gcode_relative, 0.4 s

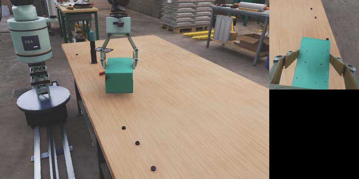R 1064 442 138, 30 -12 -95, -36 -93 1, 137. Base. Camera 2036 119 538, -82 34 -46, 39 92 0

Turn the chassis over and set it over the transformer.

G91 G1 X-0.3 Y0.3 Z-8.4 A0.0 B0.0 C0.0 S120.3
